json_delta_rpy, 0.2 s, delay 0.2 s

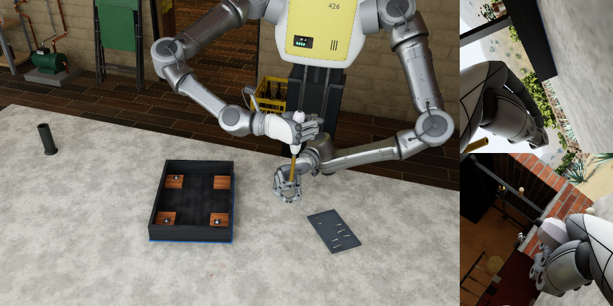R 557 81 337, -59 81 4, 81 59 4, 0, tips 23 66 114, 22 44 69, 6 44 69, -11 40 64. L 607 29 76, 93 25 -26, -27 96 -4, 0, tips 19 -45 122, 20 -57 123, 7 -48 71, -11 -45 62. Base. Camera 1455 127 863, -77 -25 -59, -32 95 0

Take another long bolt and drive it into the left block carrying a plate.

{"right": {"middle": {"middle_x": 1.0, "middle_y": -0.9, "middle_z": 0.1}}, "left": {"grip": 0.01}}
